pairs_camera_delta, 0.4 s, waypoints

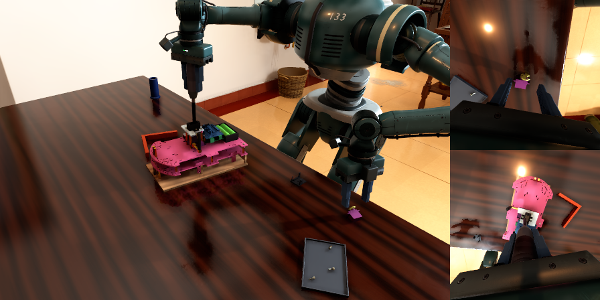R -91 -184 1011, 0 86 51, -85 -27 46, 31. L 343 130 923, 4 91 42, 94 -18 29, 52. Base. Camera 634, 0 -86 -51

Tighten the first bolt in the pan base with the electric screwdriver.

R: position x=-12 y=-11 z=+17 rotation rx=+0.0 ry=+0.0 rz=-0.1 grip=-31 | L: position x=+0 y=+0 z=+1 | base forward=+0 left=+0 turn_left=+0.0
